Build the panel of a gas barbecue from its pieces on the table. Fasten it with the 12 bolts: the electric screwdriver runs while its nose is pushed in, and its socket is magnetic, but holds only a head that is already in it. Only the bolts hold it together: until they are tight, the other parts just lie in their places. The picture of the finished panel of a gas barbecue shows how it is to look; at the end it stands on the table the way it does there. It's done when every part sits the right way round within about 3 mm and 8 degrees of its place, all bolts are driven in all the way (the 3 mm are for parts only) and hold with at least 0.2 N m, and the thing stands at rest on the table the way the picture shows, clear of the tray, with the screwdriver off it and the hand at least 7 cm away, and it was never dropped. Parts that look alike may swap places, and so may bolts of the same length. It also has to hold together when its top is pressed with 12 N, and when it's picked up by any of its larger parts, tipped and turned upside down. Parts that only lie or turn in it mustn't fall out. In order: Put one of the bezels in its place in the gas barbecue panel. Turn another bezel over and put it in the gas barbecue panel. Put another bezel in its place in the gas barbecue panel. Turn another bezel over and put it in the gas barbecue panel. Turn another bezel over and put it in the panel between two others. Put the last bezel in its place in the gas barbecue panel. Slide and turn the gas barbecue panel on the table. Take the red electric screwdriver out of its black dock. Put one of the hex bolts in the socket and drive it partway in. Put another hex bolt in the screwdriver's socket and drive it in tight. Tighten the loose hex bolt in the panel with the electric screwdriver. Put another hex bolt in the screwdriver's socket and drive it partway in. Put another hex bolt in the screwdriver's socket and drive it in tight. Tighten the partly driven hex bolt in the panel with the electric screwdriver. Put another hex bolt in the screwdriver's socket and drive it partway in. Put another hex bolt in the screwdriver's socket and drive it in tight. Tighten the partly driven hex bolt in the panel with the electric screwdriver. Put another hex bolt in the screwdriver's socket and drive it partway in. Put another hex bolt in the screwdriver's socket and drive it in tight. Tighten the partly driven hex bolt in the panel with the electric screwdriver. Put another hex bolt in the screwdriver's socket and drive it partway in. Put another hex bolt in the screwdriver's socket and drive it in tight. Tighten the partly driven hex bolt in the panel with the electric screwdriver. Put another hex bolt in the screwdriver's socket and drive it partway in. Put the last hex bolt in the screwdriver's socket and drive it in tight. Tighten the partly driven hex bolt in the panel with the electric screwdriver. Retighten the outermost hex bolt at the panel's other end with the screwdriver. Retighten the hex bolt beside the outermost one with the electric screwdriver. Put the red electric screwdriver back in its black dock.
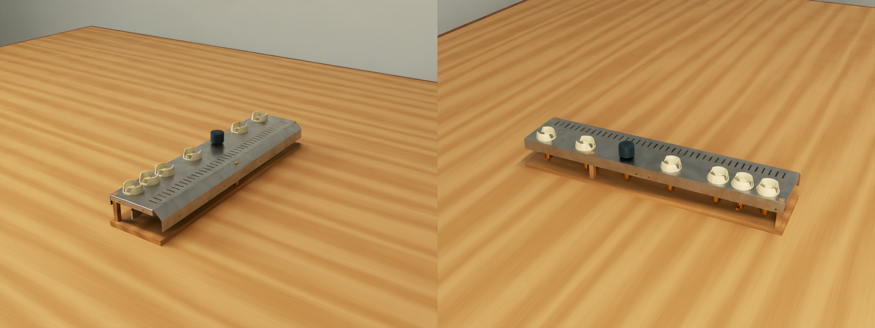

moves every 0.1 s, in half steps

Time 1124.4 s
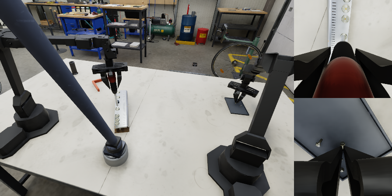C538 R638643425500600502434498575002 L463598396506600495401505490035

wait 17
R507476507 L503474500
R508468511508500497500 L506468505501496494500
R508456514509500496500 L511460509501490494500
R508448514 L521444519498478494500
R503442515 L529434531497466492500
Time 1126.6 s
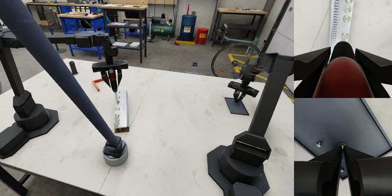C538 R638643424500600502434499575002 L464596397507600496401506487035

R491440511510502500500 L536424540496454491500
R473442507510502503500 L537422545496448491500
R449442505511504509500 L534432537496454491500
R426444499511504515500 L525446529497466492500
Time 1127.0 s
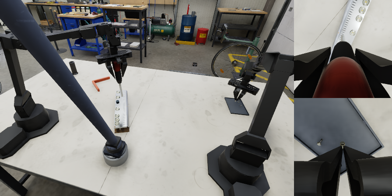C538 R635638424498600504435496576002 L470586403510599495409507459035

R402448497511504522500 L517460517497480492500
R383452495511506526500
R369452493511508529500 L505478504501496494500
R358452491511508532500
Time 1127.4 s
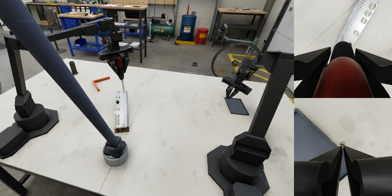C538 R621634423486599506439487578002 L472583405511599495413508452035

R354452489509508533500
R354454489506508535500
R359456488503510535500
R362458486501510536500
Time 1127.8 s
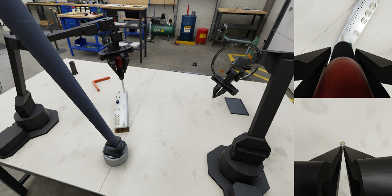C538 R599631421469595509446475580002 L472583405511599495413508452035

R363458485500510534500
R361458484498508536500
R358458484497508537500
R357458482494508536500
